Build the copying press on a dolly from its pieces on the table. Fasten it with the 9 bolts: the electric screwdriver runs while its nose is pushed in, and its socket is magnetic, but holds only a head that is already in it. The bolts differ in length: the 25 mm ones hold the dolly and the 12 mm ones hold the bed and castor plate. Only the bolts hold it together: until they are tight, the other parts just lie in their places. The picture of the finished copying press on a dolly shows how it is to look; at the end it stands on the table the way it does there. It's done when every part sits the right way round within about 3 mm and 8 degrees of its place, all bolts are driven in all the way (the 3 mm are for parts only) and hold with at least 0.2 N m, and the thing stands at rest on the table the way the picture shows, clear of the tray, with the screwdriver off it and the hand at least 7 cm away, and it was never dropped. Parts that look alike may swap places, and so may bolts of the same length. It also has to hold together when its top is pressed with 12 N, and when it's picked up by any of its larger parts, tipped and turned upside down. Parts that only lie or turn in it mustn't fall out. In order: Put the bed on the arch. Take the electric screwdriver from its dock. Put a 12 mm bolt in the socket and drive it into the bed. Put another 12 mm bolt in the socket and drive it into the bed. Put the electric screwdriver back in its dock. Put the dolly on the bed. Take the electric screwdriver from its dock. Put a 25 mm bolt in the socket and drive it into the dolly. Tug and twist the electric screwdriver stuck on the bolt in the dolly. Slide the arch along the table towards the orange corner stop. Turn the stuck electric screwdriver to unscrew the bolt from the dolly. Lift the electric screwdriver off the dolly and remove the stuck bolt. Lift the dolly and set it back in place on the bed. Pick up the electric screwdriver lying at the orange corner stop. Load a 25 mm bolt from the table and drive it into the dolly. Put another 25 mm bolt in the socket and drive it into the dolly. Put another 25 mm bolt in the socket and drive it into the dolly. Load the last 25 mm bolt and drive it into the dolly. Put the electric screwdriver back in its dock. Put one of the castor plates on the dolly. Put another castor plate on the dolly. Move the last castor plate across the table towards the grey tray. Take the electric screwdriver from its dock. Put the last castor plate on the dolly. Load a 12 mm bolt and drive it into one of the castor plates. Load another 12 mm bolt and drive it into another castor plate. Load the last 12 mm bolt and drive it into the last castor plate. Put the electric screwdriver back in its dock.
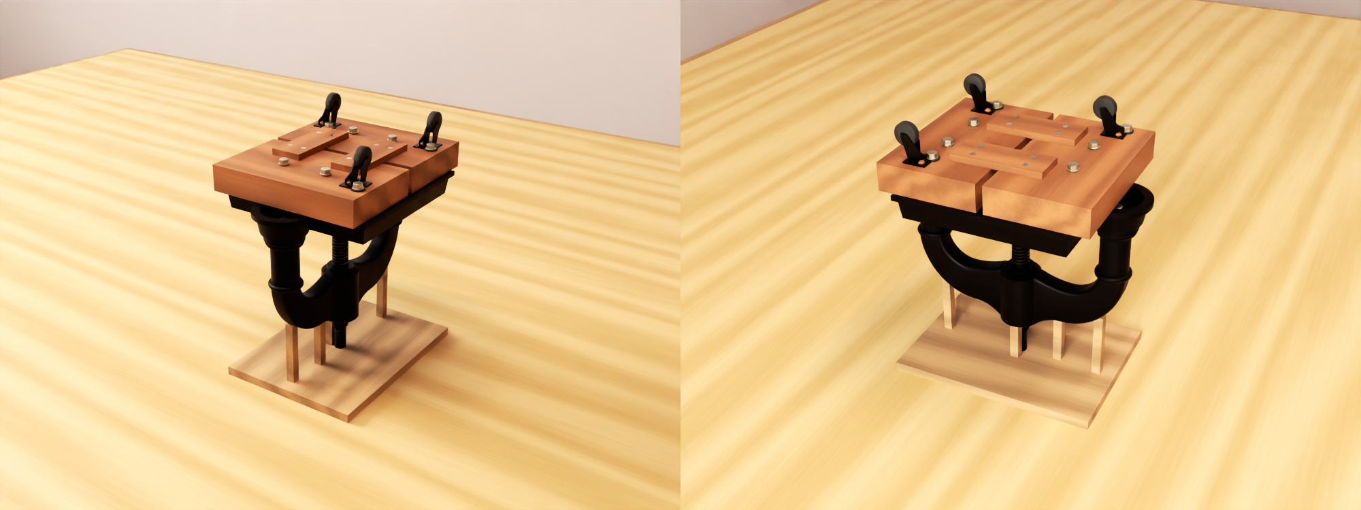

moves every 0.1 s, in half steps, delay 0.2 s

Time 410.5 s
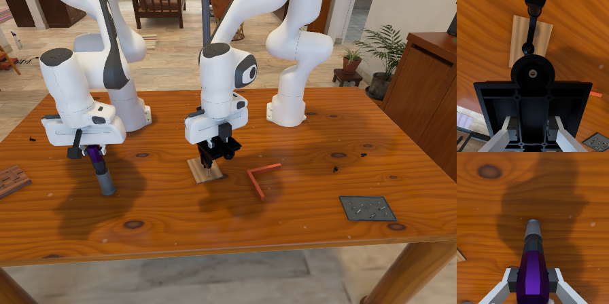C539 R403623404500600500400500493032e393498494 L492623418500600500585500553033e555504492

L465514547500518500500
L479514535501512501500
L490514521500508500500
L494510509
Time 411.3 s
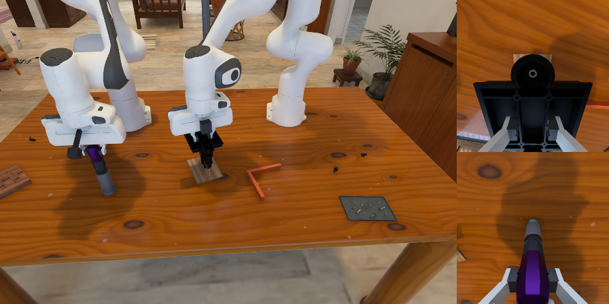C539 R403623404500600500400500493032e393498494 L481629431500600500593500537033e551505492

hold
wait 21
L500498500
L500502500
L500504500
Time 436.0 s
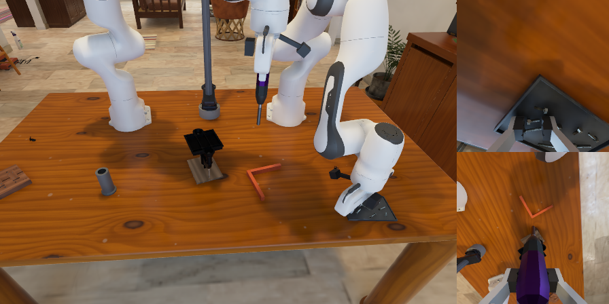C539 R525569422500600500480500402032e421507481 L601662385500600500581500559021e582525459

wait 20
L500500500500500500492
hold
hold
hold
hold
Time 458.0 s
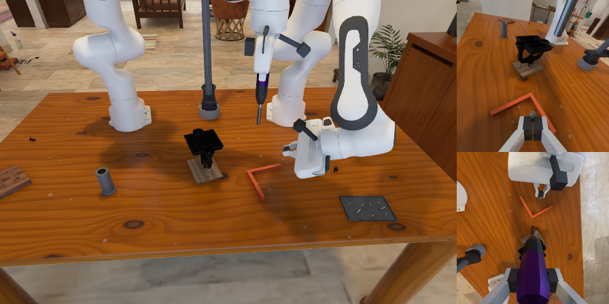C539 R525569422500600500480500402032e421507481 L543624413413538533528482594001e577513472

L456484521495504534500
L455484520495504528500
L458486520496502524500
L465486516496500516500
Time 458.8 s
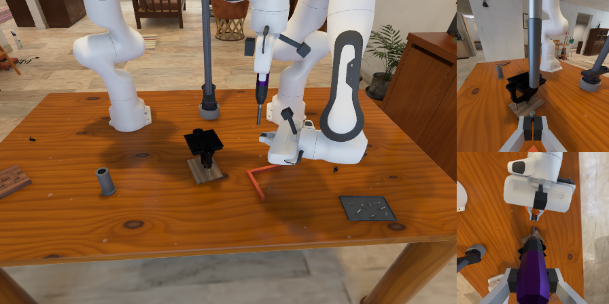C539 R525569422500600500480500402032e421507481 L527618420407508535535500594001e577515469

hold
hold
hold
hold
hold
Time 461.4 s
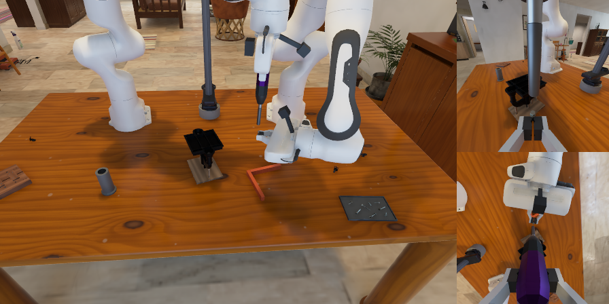C539 R525569422500600500480500402032e421507481 L525617421407508535536500593002e577515470

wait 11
R501502499
R503508500
R503516500
R501518499
R501518499
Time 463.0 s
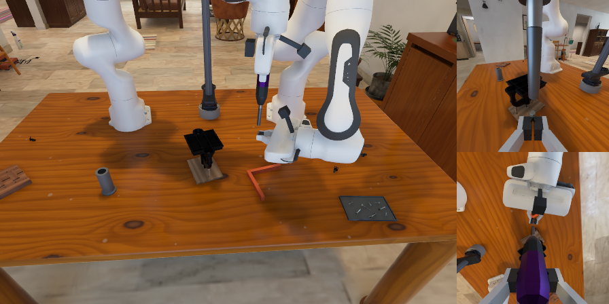C539 R525570421500600500480500402032e421508481 L525617421407508535536500593002e577514470

R501516499
R501512499
R501508499
R503506500
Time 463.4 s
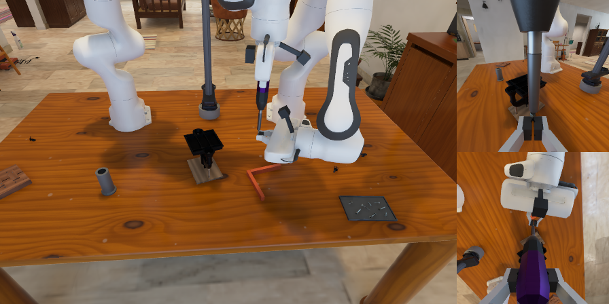C539 R526574421500600500480500402032e422508480 L525617421407508535536500593002e577514470

R501510501
R501512501 L500498500500500500509
R500512500
hold
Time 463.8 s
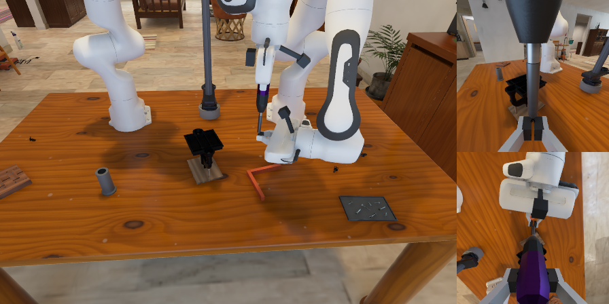C539 R526576421499600500480500402032e422508480 L525617421407508535536500593003e577515470

R499508499
hold
hold
R497500500
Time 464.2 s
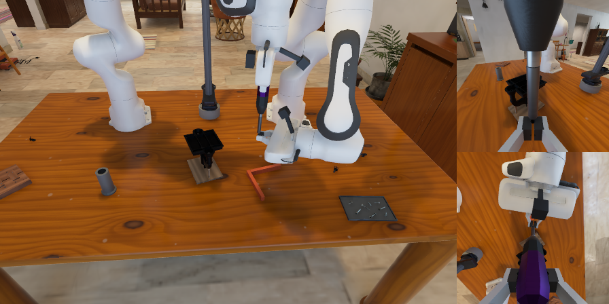C539 R526577421500600500480500402032e422509479 L525617421407508535536500593003e577515470

R497496500
hold
R500500500 L500498500
hold
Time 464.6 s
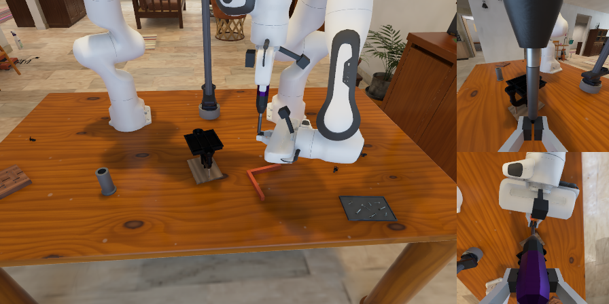C539 R526576421500600500480500402032e422508480 L525617421407508536536500593003e577515470

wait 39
L500500500500500500515
L500500500500500500512
R500498500
R500496500
hold
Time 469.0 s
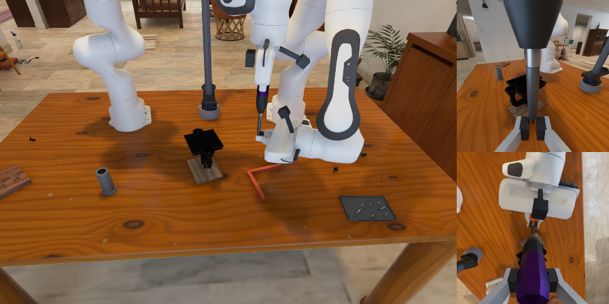C539 R526576421500600500480500402032e422508480 L525617421407508536536500593017e577514470

hold
hold
R500494500 L504502499
R500492500 L508502497
R493484499 L518506493499500499500
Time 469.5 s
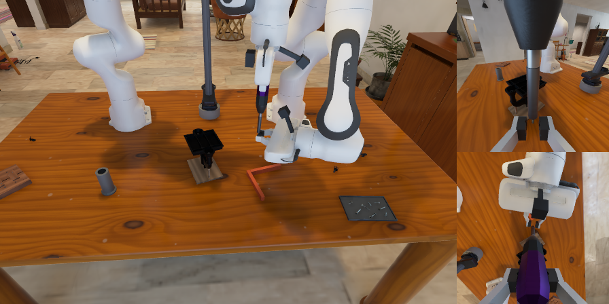C539 R526576421500600500480500402032e422508480 L525617421407508536536500593014e577514470

R483476497 L525508489496500496495
R467474496 L538512484490502493500
R452478495 L549512481486502489500
R433488490 L558516478482502485500
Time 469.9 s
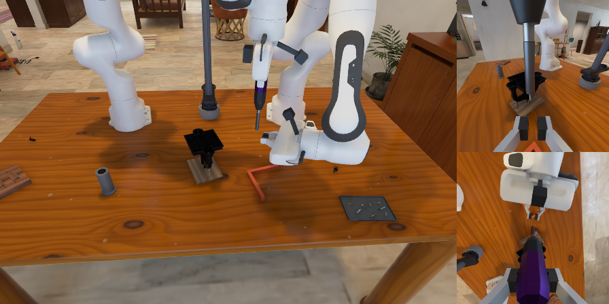C539 R523572421500600500480500402032e421507481 L529618419407511535536502593009e578515469

R421498492 L561518478477502480500
R414514493 L561520478474504478500
R414528493 L564520478476506476500
R419540491 L563520476476506476500
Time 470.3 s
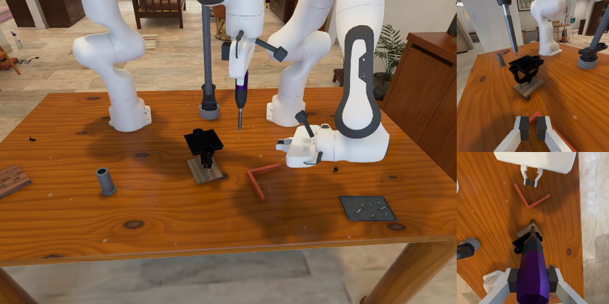C539 R506572419500600500480500402032e411501490 L544623414411530534539513591009e580514471

R428546491 L565520474474506475500
R443546498 L563518476474508475500
R456542499 L563518476474510475500
R473534499 L563520476474510475500
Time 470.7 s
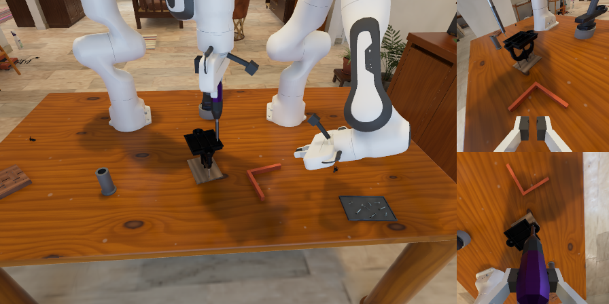C539 R492581418500600500480500402032e406500496 L556626409418548531545521587009e580513472

R486528500 L563520476477510475500
R494520500 L565522477477510475500
R499514501 L566522476477512475500
R500510500 L563522476479512473500
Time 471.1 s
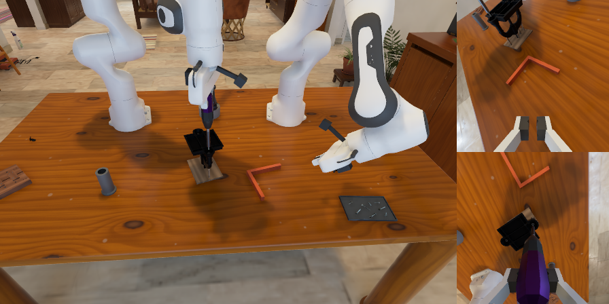C539 R487589418500600500480500402032e405499497 L572631403433569526557527577009e581513473

R500510500 L562524477479514473500
R500508500 L564524478479514473500
R500506500 L564524478481514473500
R500504500 L564526478481514473500
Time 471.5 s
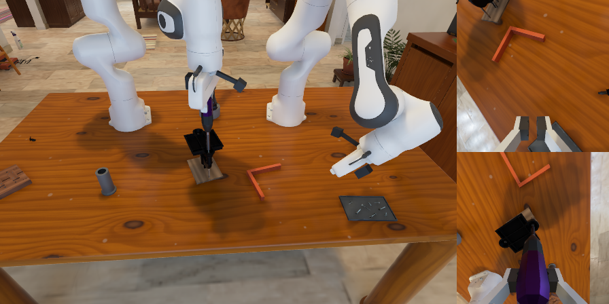C539 R487591417500600500480500402032e405499496 L586636398449584520570527566009e581513472

L564530478481514473500
L565530480483514472500
R500498500 L562532480483516472500
L559532480484516470500
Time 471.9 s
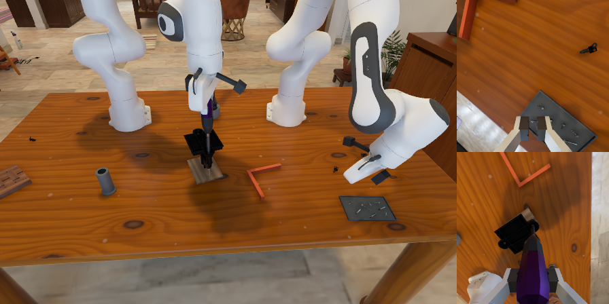C539 R487592417500600500480500402032e405499496 L599641394466593513580521556009e582514471

L555536481484516470500
L545540483487516473500
L538546487490512476500
L525542491490510482500
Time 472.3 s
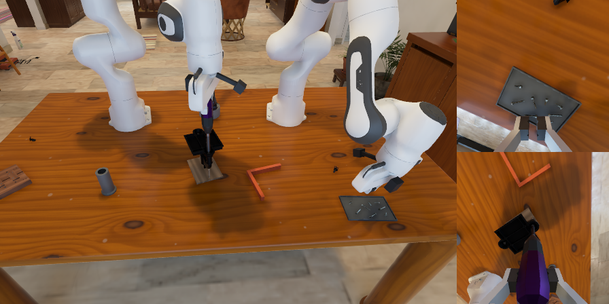C539 R487592417500600500480500402032e405499496 L613649389489599505590508542009e582519465

L516536496493508487500
L506526497497504492500
L501518499499500496500
L500508500
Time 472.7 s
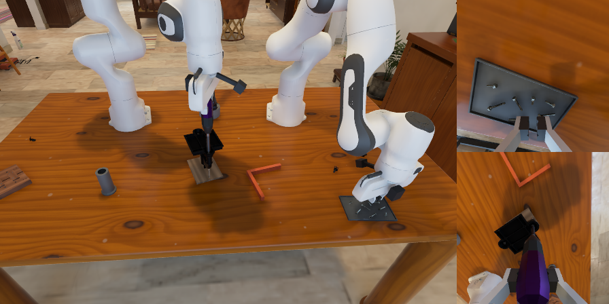C539 R487592417500600500480500402032e405499496 L617656388499600501593501537009e581523461

hold
hold
hold
hold
hold
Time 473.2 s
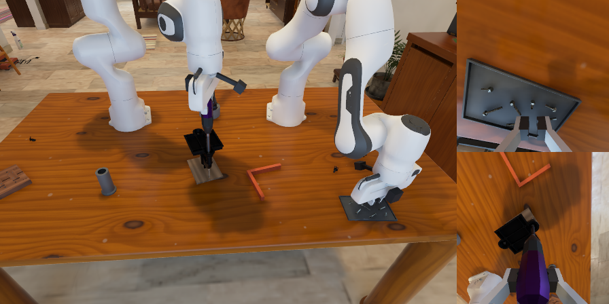C539 R487592417500600500480500402032e405499496 L617657388500600500593500537009e581524460

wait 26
R500500500 L499506499500498500500
R500502500 L499510499500496500500
R501504501 L500514500500496500500
R501502501 L501514499500496500500
R503500500 L500512500
R501500499 L499508499
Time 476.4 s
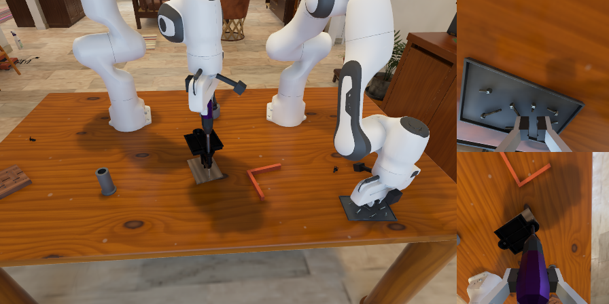C539 R487593418500600500480500402032e405500495 L617659388500600500592500539009e581525459

L500506500
R499498501
L500502500
L499502501
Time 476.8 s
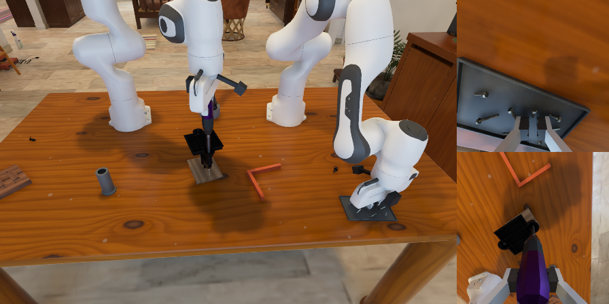C539 R487593417500600500480500402032e406500495 L616661388500600500592500540009e581526458

R499500499
R500498497 L500500500
R500498497
hold
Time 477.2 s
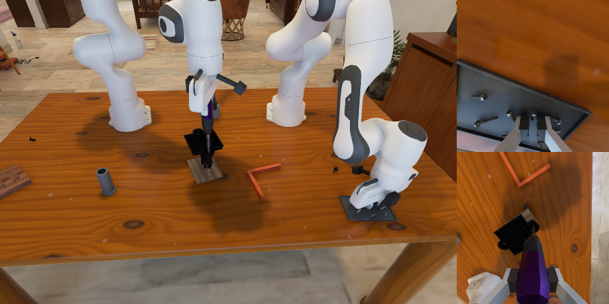C539 R487593418500600500480500402032e405500495 L616662388500600500592500540009e582527458

R500500500
hold
R501502501
R501504501
R500508500
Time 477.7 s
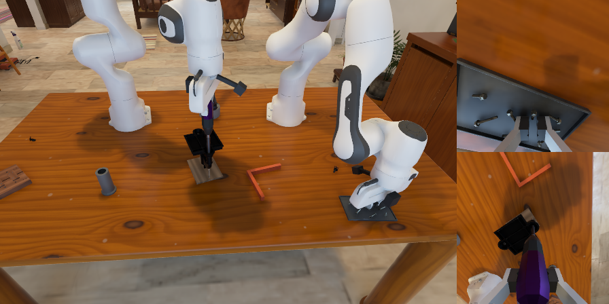C539 R487593417500600500480500402032e406500495 L617662388500600500592500540009e582527458

R500510500
R500510500
hold
hold
